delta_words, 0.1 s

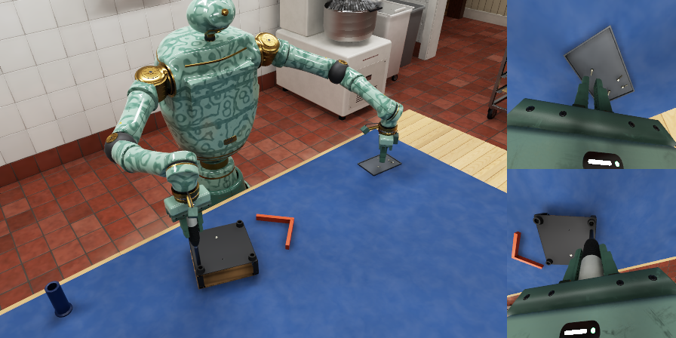R -203 796 831, 0 100 0, -85 0 -52, 30. L 462 960 1368, 0 100 0, 23 0 97, 11. Base. Camera 1008, -3 59 81, 100 5 0

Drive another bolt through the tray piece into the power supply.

R down 5 near 1 tipaway 0 close 30 L down 1 near 1 tipaway 0
